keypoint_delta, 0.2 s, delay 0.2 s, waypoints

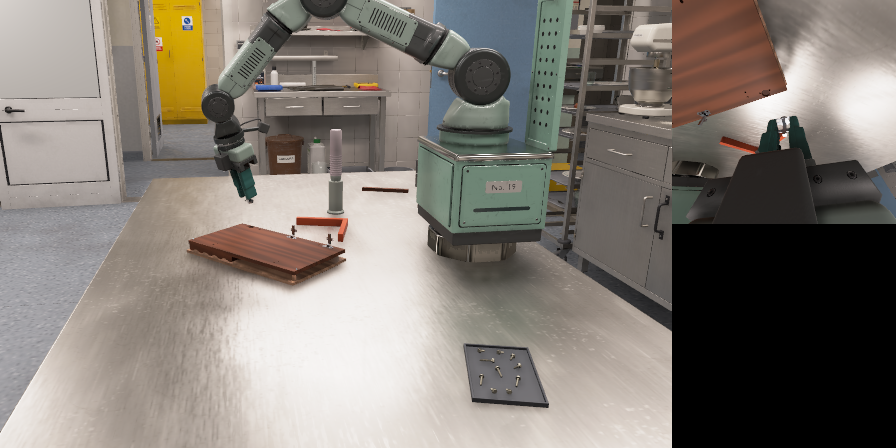R -211 337 1373, 22 95 21, -69 0 72, 17. Camera 443, 0 29 96, 100 0 0

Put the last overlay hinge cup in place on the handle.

R509537461493499520495499504
